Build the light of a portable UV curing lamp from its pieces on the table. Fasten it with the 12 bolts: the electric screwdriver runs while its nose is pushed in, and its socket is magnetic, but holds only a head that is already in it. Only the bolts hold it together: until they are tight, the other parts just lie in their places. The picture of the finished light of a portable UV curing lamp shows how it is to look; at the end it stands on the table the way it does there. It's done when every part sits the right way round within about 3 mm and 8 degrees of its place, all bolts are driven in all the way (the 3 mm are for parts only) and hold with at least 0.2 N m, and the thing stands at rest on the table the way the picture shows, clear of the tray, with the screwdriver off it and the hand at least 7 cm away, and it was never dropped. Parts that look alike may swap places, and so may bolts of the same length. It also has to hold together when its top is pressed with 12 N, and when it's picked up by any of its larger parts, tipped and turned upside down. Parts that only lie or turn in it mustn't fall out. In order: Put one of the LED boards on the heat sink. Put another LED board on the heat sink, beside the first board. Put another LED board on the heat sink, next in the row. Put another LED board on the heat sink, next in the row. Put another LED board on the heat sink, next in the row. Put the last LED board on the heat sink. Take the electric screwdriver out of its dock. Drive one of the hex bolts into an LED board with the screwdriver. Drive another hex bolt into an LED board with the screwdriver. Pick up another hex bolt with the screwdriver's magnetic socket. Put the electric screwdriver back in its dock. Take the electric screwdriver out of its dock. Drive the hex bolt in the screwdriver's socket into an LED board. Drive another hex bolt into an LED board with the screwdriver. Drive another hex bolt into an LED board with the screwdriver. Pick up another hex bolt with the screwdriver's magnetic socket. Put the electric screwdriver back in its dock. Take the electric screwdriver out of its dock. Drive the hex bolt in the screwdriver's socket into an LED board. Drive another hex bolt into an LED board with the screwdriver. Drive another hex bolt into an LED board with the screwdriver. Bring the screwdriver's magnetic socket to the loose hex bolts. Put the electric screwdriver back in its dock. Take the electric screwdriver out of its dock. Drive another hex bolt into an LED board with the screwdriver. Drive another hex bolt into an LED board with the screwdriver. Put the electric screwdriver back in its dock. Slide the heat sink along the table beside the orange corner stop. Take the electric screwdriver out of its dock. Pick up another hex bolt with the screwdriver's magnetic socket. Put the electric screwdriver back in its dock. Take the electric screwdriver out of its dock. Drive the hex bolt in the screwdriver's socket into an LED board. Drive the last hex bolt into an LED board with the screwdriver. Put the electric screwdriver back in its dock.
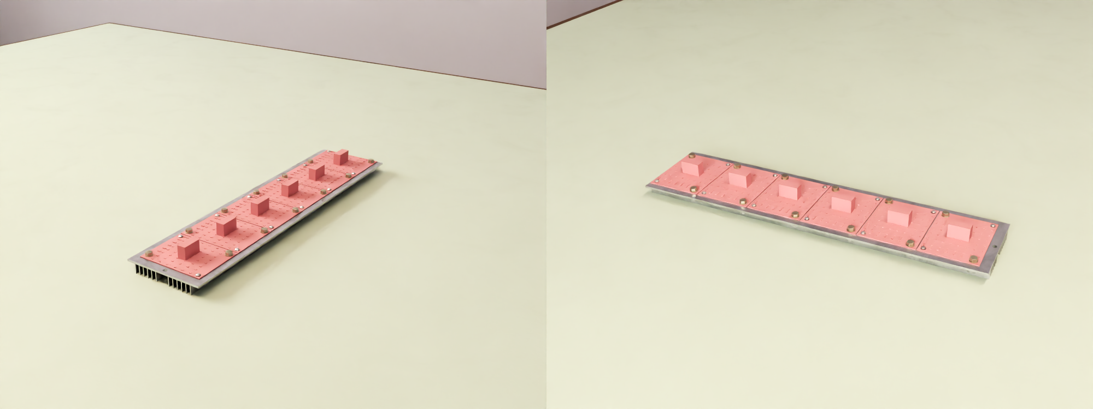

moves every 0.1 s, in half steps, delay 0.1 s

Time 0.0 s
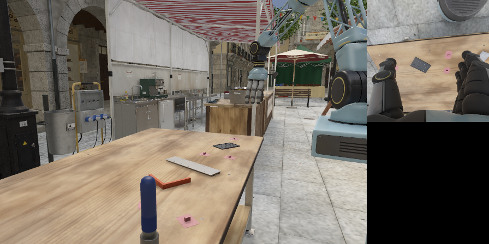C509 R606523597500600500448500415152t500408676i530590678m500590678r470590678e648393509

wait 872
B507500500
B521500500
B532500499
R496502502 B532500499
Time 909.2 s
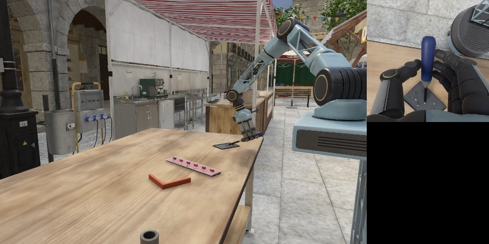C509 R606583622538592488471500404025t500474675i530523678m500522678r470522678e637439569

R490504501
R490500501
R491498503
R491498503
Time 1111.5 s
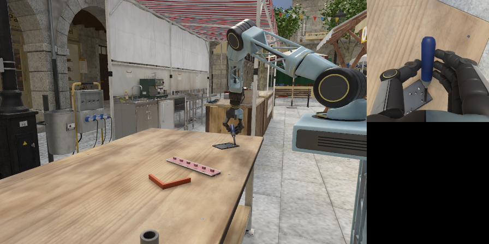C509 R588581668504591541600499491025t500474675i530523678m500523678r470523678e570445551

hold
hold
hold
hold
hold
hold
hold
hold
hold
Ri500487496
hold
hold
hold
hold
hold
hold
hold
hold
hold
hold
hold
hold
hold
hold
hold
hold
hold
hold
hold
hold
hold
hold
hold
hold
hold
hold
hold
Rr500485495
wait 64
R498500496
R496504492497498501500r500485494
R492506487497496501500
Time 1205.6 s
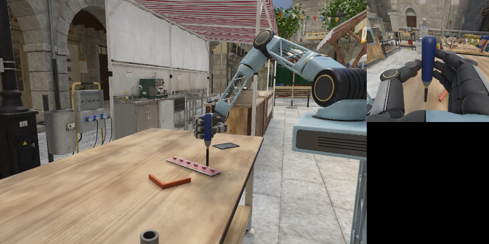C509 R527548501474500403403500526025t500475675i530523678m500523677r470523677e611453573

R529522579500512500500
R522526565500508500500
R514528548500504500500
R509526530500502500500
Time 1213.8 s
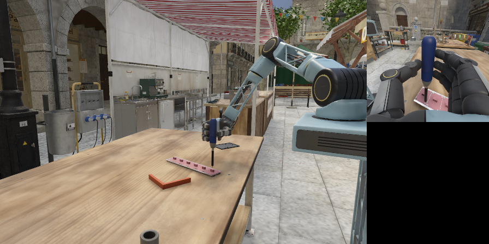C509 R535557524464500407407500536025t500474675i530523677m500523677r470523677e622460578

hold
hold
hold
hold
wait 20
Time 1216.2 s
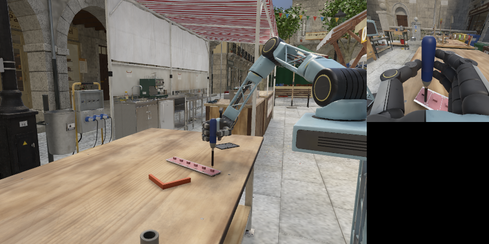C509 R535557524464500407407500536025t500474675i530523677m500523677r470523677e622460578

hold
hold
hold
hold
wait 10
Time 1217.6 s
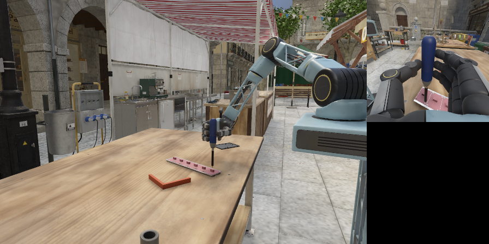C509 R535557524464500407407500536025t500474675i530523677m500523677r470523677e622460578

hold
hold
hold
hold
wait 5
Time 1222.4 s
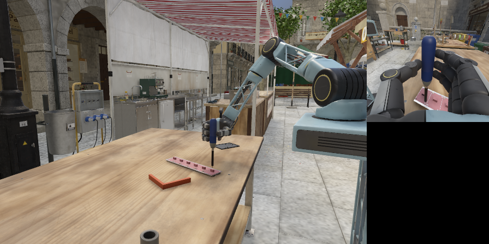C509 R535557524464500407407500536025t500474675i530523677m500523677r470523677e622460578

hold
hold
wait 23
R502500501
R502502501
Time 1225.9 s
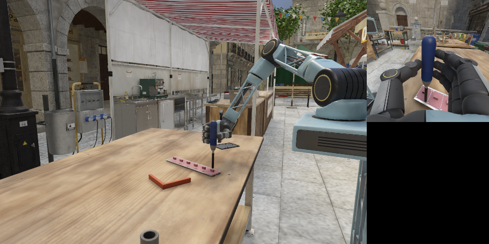C509 R535560524464500407407500536025t500474675i530523677m500523677r470523677e622462579

Re494498498
R500502500
R500498500
R500498500
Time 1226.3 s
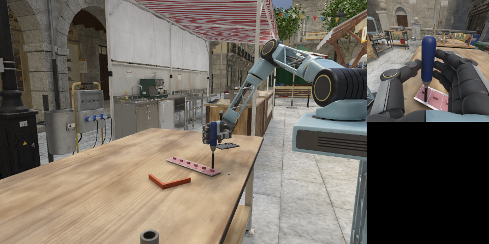C509 R535560524464500407407500536025t500474675i530523677m500523677r470523677e621463579

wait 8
R500500500
R500502500
R501504498
R501506498
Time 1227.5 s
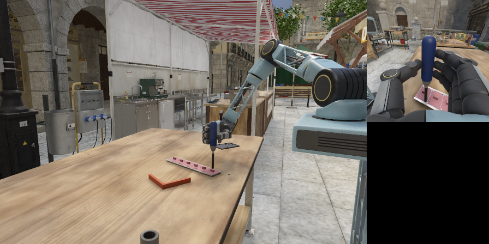C509 R535560524464500407407500536025t500474675i530523677m500523677r470523677e621463579

hold
hold
hold
R500504500
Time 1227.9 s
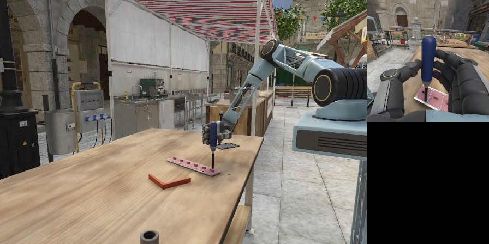C509 R535561524464500407407500536025t500474675i530523677m500523677r470523677e621463579

hold
hold
hold
R502504501
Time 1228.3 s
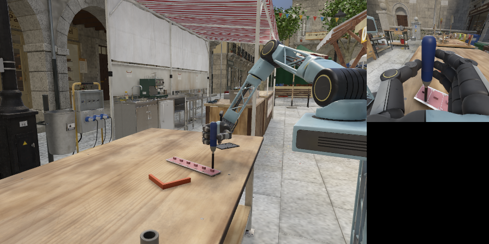C509 R535561524464500407407500536025t500474675i530523677m500523677r470523677e621463579

hold
hold
hold
R500504500
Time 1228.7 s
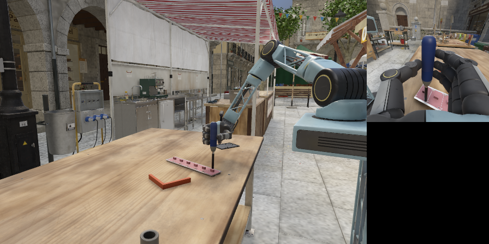C509 R535561524464500407407500536025t500474675i530523677m500523677r470523677e621463579

hold
hold
R500504500
hold
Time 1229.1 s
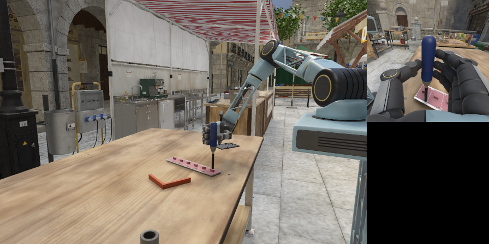C509 R535561524464500407407500536025t500474675i530523677m500523677r470523677e621463579

hold
R500504500
hold
hold
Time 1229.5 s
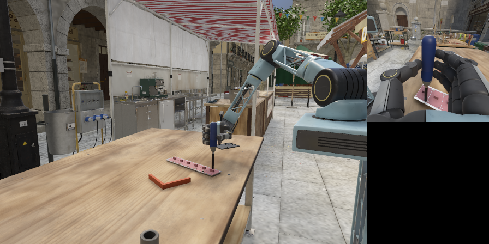C509 R535561524464500407407500536025t500474675i530523677m500523677r470523677e621464579

R500504500
hold
hold
R500504500
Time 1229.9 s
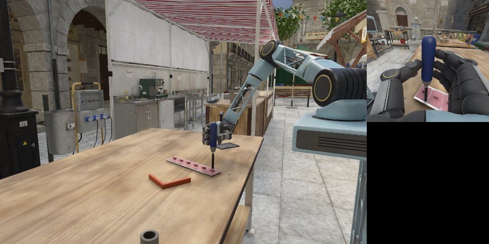C509 R535561524464500407407500536025t500474675i530523677m500523677r470523677e621464579

hold
hold
R500504500
hold
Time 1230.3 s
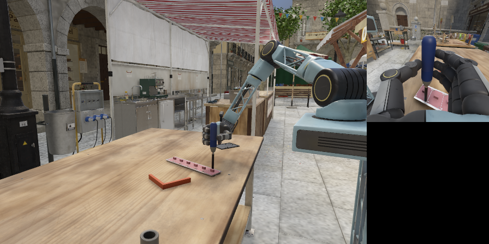C509 R535562524464500407407500536025t500474675i530523677m500523677r470523677e621464579

Ri500484494m500486495
R499504502t500521492r500485495
Rt500523491
Ri500485495r500487496
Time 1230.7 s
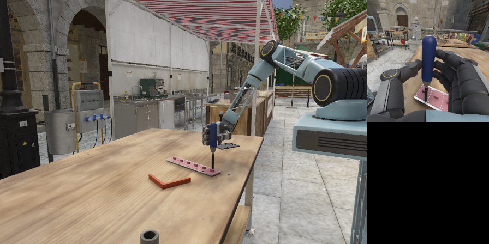C509 R535562524464500407407500536025t500475675i530523678m500523678r470523678e621464579

R500506500
hold
R500504500
hold
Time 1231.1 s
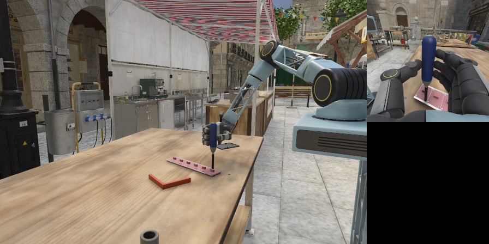C509 R535562524464500407407500536025t500475675i530523678m500523677r470523678e621464579

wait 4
R502506501
hold
R500504500
hold
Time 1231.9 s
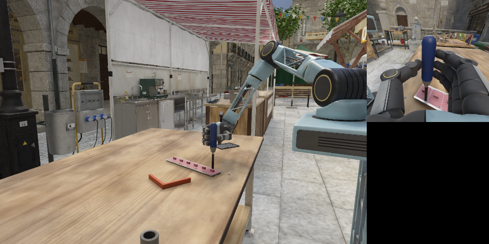C509 R535562524464500407407500536025t500475675i530523678m500523677r470523678e621464579

hold
hold
hold
hold
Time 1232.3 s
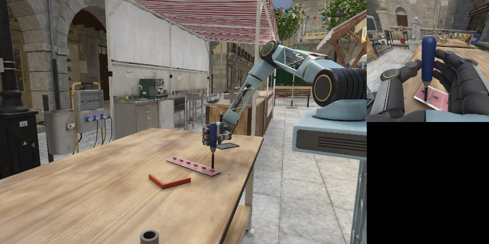C509 R535562524464500407407500536025t500475675i530523678m500523677r470523678e621464579

hold
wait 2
Re586562526
hold
hold
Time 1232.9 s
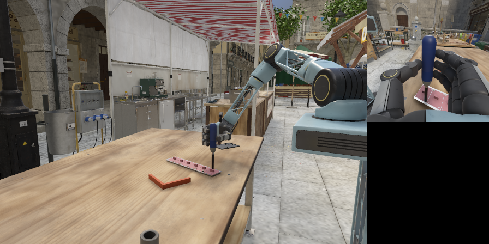C509 R535562524464500407407500536025t500475675i530523678m500523677r470523678e626468581

hold
hold
hold
hold
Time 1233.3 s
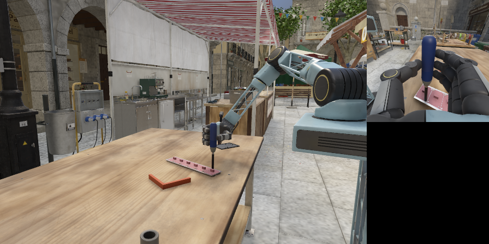C509 R535562524464500407407500536025t500475675i530523678m500523677r470523678e631471582

hold
hold
hold
hold
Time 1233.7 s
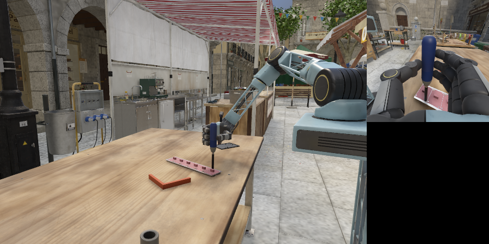C509 R535562524464500407407500536025t500475675i530523678m500523677r470523678e632471582

hold
hold
hold
hold
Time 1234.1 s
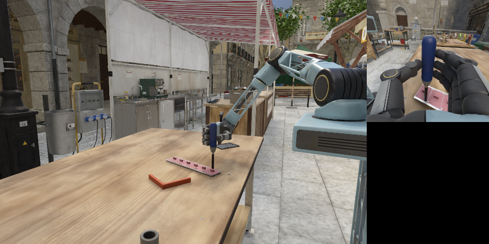C509 R535562524464500407407500536025t500475675i530523678m500523677r470523678e632471582

hold
hold
hold
hold
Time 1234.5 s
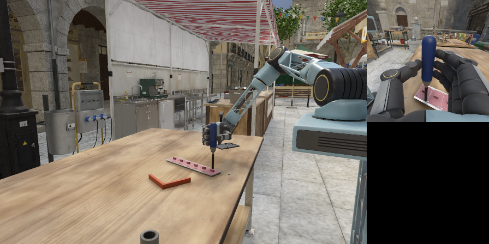C509 R535562524464500407407500536025t500475675i530523678m500523677r470523678e632471582

hold
hold
hold
Rr500486495
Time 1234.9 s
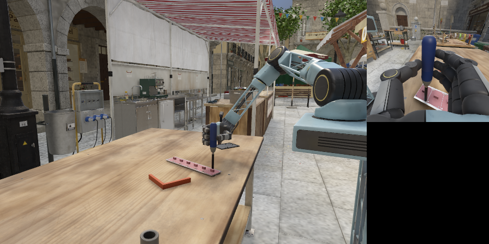C509 R535562524464500407407500536025t500475675i530523678m500523677r470523678e632471582

hold
hold
hold
hold
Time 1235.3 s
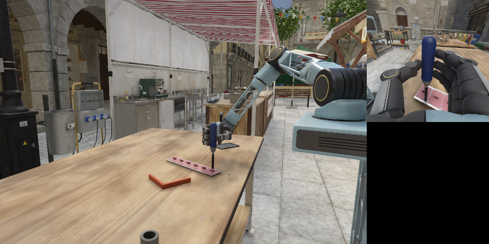C509 R535562524464500407407500536025t500475675i530523678m500523677r470523678e632472582

hold
hold
hold
hold
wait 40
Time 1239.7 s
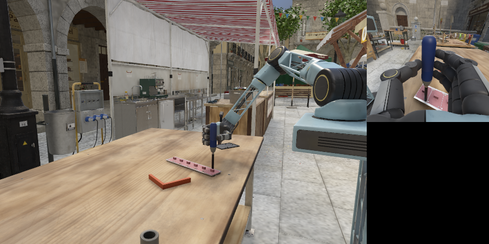C509 R535562524464500407407500536025t500475675i530523678m500523677r470523678e632472582

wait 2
R501500498
R499496494506500499500
R497494486509500497500
R492494473519500493500
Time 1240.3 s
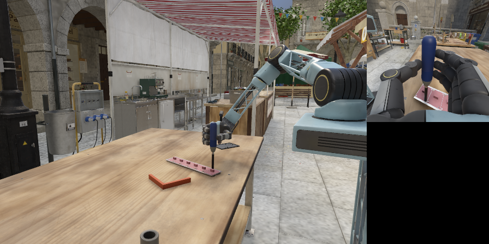C509 R535561523464502407407500536025t500475675i530523678m500523677r470523678e632470582

R486496462529500488500
R485498457535500487500
R485500454535500487500
R486502460529500488500
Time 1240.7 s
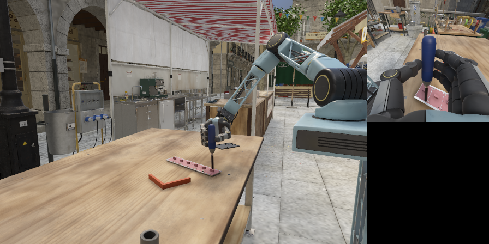C509 R532561515465524410407499536025t500475675i530523678m500523677r470523678e627455576

R488504471523500491500
R494500484513500494500
R496494492507500497500
R490482493504500498500
